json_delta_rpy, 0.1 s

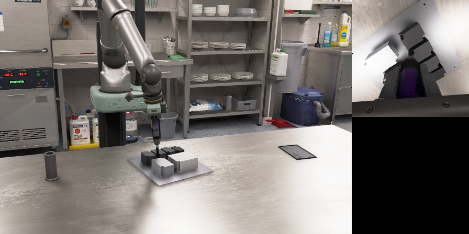R 509 69 150, -9 11 -99, -97 24 11, 30. Base. Camera 1755 -285 595, -90 31 -29, 32 95 2

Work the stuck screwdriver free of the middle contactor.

{"arm": {"grip": 0.00}}
